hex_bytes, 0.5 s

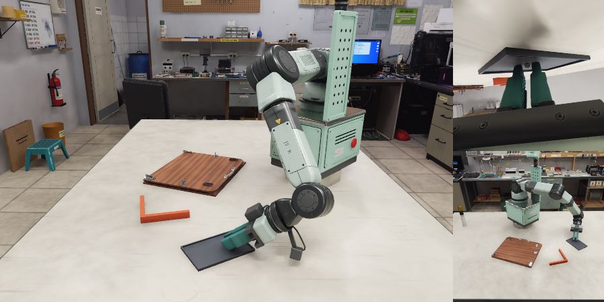R 11 465 694, -77 60 23, -28 0 -96, 12. Camera 487, 0 33 94, 100 -1 0

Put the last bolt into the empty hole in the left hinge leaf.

8008008008087FF807C51
